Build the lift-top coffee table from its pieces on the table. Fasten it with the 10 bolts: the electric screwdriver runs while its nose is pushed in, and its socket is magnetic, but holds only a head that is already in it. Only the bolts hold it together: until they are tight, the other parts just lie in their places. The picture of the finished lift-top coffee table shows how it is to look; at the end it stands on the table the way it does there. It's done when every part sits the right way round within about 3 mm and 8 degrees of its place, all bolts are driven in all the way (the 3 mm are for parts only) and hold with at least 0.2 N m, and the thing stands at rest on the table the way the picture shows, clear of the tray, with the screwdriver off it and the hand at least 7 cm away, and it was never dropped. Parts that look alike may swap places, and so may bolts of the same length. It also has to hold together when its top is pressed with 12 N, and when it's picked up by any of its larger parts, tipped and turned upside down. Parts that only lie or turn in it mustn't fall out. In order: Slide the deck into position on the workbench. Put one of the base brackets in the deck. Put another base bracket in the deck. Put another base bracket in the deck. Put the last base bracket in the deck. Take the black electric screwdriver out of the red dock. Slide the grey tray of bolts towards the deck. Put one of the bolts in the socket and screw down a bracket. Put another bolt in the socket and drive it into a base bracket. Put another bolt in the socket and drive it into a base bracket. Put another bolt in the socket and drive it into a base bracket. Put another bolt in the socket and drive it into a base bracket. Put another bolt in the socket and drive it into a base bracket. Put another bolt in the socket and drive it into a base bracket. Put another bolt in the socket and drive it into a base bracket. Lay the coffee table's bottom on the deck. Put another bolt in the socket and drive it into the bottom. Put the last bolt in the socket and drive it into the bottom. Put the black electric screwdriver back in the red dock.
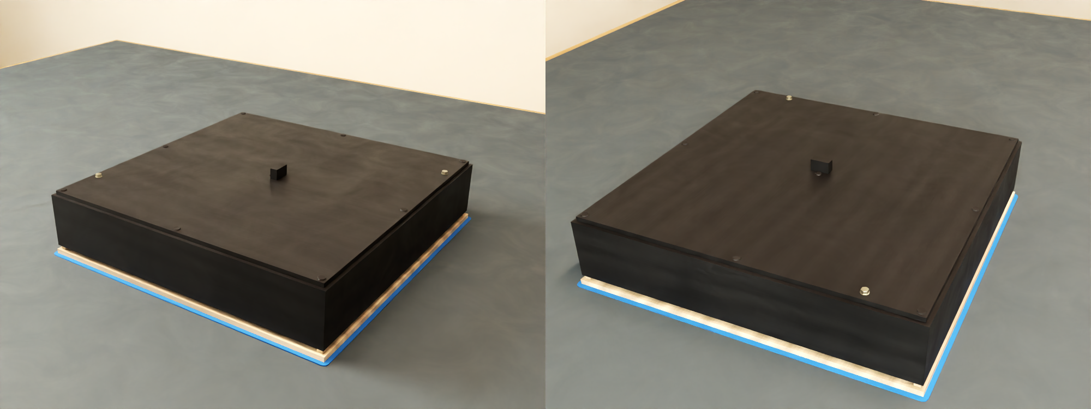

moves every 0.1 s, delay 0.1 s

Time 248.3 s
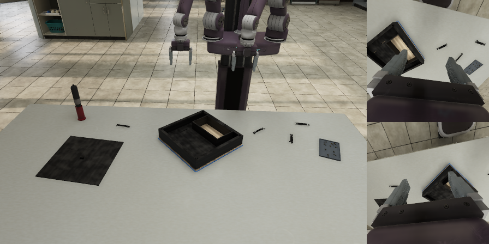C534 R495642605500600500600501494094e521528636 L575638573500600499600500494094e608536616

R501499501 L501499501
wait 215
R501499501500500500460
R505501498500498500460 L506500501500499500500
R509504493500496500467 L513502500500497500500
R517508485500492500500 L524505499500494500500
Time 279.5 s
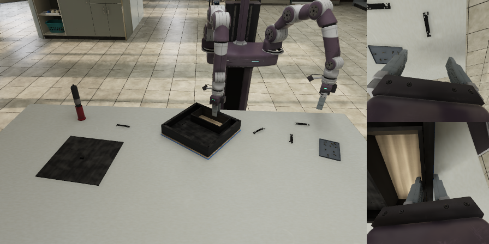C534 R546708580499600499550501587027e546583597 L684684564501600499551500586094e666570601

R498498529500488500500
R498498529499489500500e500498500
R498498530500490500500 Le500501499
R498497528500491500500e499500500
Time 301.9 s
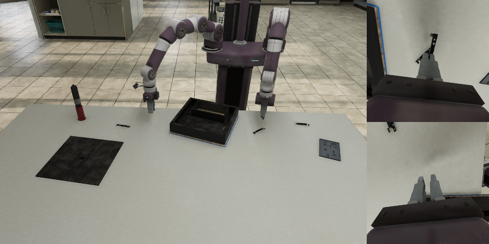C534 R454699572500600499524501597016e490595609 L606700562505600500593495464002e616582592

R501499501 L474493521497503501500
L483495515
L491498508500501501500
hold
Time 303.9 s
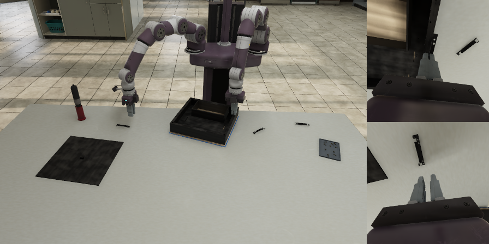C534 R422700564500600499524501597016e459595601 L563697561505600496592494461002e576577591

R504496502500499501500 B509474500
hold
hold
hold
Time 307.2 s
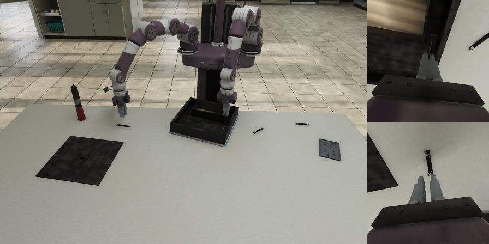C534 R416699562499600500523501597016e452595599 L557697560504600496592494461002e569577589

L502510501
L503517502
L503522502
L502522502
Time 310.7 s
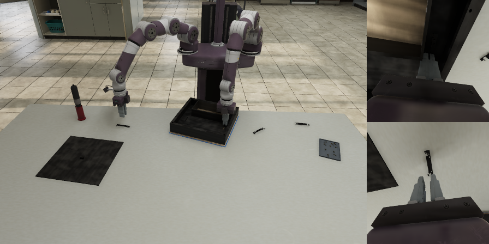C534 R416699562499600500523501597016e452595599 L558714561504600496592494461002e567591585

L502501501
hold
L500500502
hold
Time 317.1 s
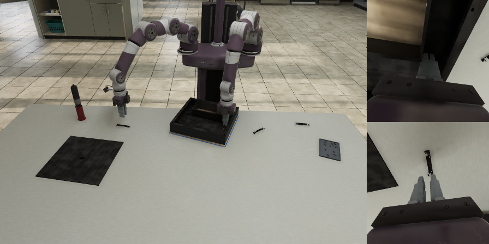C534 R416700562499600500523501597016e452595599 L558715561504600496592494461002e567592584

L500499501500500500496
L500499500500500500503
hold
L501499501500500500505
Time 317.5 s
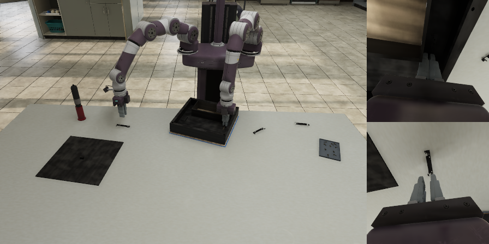C534 R416699562499600500523501597016e452595599 L558715561505600496592494461005e567592584

hold
L501498501
L501496501
L500494501
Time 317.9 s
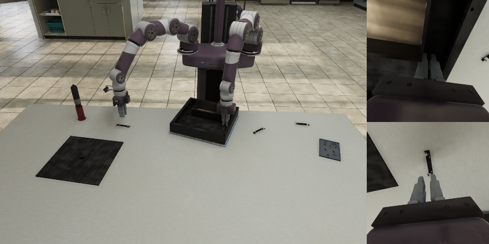C534 R416699562499600500523501597016e452595599 L558715561505600496592494461009e567592584

L500492501
L501489501
L501488501
L501489501
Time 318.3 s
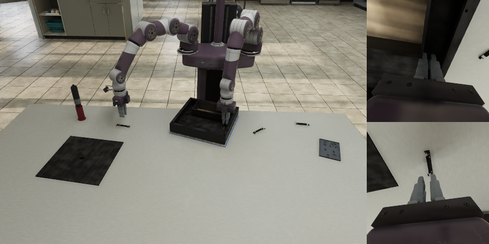C534 R416699562499600500523501597016e452595599 L558711561505600496592494461009e567589585

L501492501
hold
hold
hold
hold
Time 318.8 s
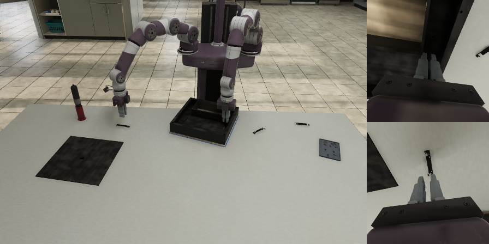C534 R416699562499600500523501597016e452595599 L558709561505600496592494461009e568586586

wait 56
R501501501 L501495501501500501500
R501505501 L501489501502500501500
R502509501 L502480502504500500500
R502511501 L504471502506501500500
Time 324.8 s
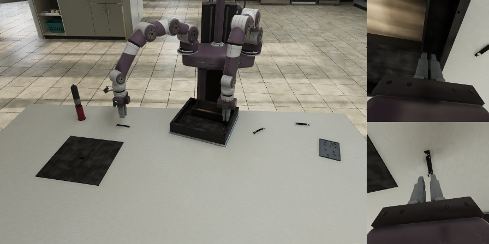C534 R416701562499600500523501597016e452596598 L558706561504600498592496461009e568585586

R501510501 L512469501507503501500
R501509502 L524472501506506502500
R501505501 L538480499504510502500
L548487497503513502511
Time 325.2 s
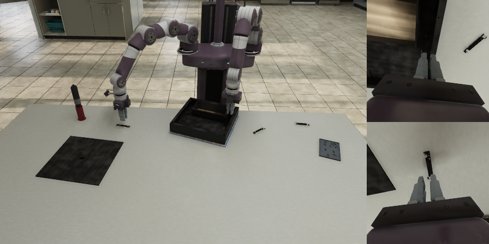C534 R416706562499600500523500597016e452600598 L565694561502600506589500455009e574576587

L554492496502515502500
R501499501 L556494496501515502500
L556494496500514502500
L556493496500514502500
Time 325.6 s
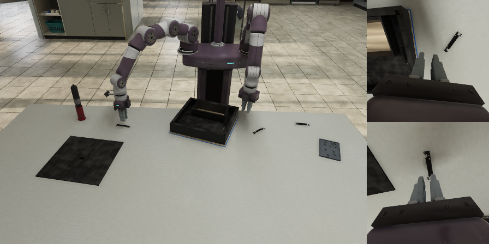C534 R416706562499600500523501597016e451600598 L589691559500600508576505436020e593571585

L556492496499515501500
L557493497498515501500
L557493497497515501500
L557493496497515501500
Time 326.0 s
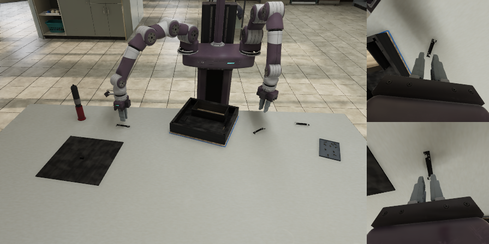C534 R416706562499600500523501597016e451601598 L609688557498600506563506423020e604569586

L556493496496516500500
L555494496496517499500
L553495495496516498500
L549496496497515498500
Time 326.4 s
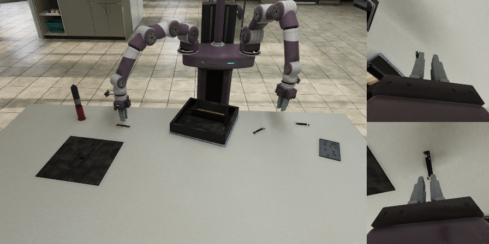C534 R416706562499600500523501597016e451601598 L631686555498600501544502410020e619569589

L540496497499513498500
L528497498500509499500
L516498500500505499500
hold
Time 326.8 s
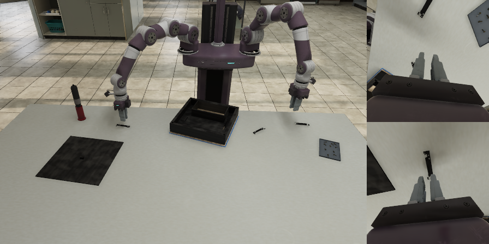C534 R416706562499600500523501597016e451601598 L646684553499600500529500404020e627570590

hold
hold
L501500500
hold
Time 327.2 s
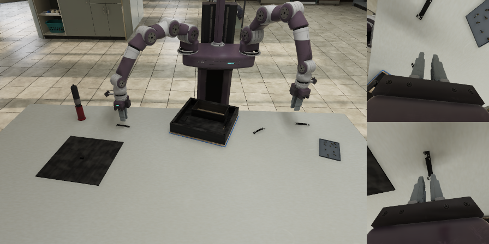C534 R416706562499600500523501597016e451601598 L646684553500600500528500404020e628571590

hold
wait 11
R501502501
R501505501
R500509501
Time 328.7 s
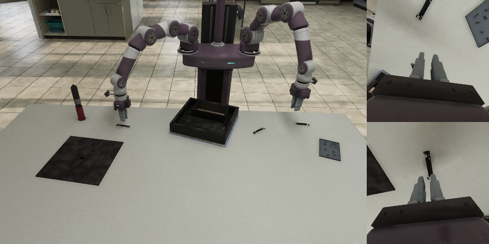C534 R416707562499600500523501597016e451601598 L647684553500600500528500404020e628571590

R500512501
R500515501
R500515501500501500500
R500513501
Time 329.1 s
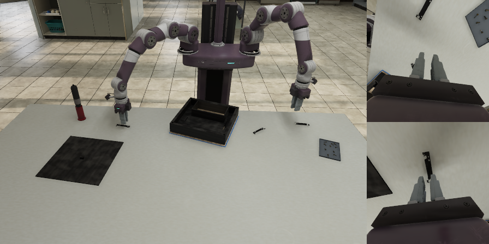C534 R416712562499600500523500597016e451605597 L647684553500600500528500404020e628571590

R501511501
R500509501
R501508501
R501506502
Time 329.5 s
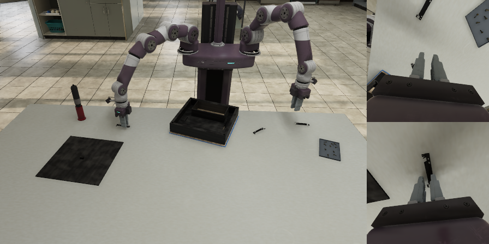C534 R416717562499600500524500597016e451610597 L647684553500600500528500404020e628571590

R500503502
R500502502
hold
R501500501
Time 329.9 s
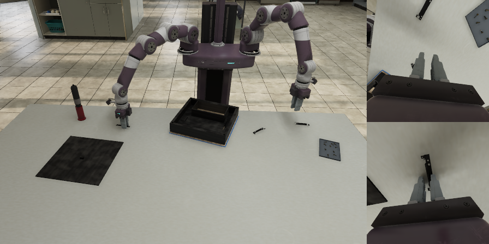C534 R416719563499600500524500597016e450612597 L647684553500600500528500404020e628571590

hold
hold
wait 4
R501499502
R501499502499500500495
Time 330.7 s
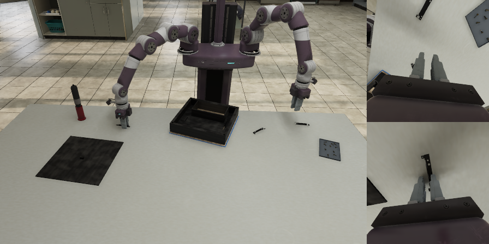C534 R416720563499600500524500597016e450612597 L647684553500600500528500404020e628571590

R501498503
R501498503500500500497
R500497502
hold
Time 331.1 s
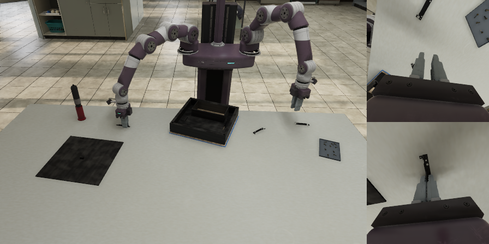C534 R417719564499600499524501597006e450611598 L647684553500600500528500404020e628571590

hold
R501498501500500500497
hold
hold
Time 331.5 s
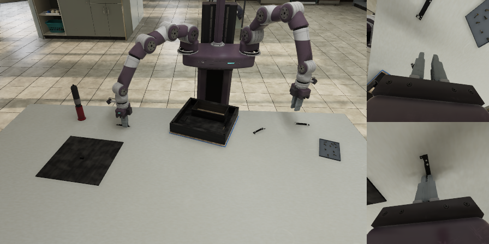C534 R416719564499600500524501597002e450611598 L647684553500600500528500404020e628571590

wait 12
R500495500
R500490500
R501481501
R502473502500501500500
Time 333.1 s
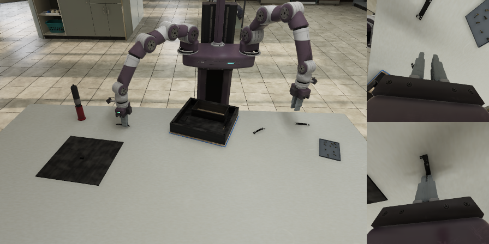C534 R416717563499600500524501597002e450609598 L646684553500600500528500404020e628571590

R505463502500504500500
R510458503500507500500
R516454504500510500500
R521454505500513500500
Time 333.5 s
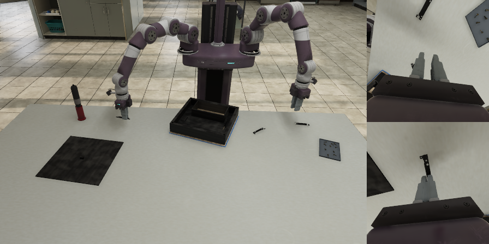C534 R419701564499600499531501595002e454591599 L646684553500600500528500404020e628571590

R528459507501518499500
R535469508501523499500
R544483510502528498500 L500499501
R551492512503531498500
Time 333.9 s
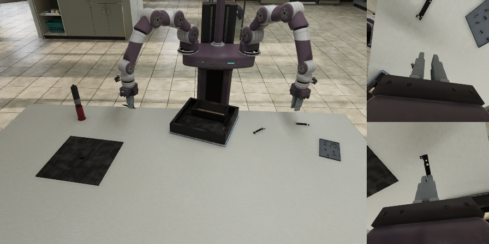C534 R431687567498600499556502583002e463575601 L647684553500600500528500404020e628571590

R552498513504531497500
R552499513506531497500
R553499513508531498500
R554499514509530499500
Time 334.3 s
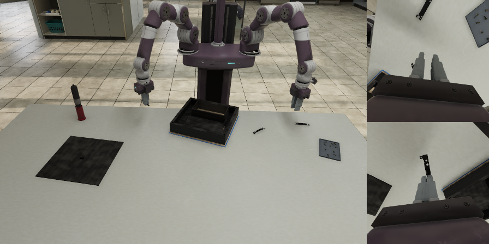C534 R450686571501600504583496555002e470571600 L647684553500600500528500404020e628571590

R556500515509530500500
R556500516509529501500
R554499515509527503500
R554499514508526504500
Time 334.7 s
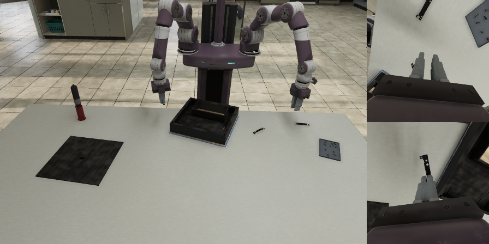C534 R475686577504599516599494511002e486567597 L647684553500600500528500404020e628571590

R552505512502525505500
R549511510494523505500
R543519507488520503500
R536524505485517500500
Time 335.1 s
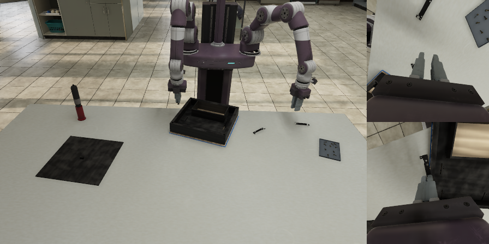C534 R496689580502599514597501477002e499567596 L647684553500600500528500404020e628571590

R523523504488513499500
R512516503493508499500
R506508501
R502502501498501499500
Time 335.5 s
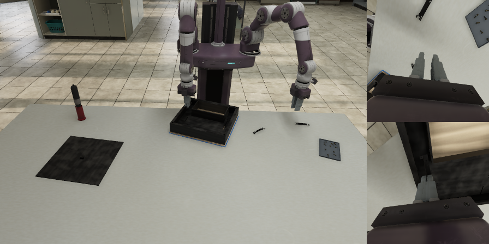C534 R505697582503600500593497462002e503572597 L647684553500600500528500404020e628571590

hold
hold
hold
hold
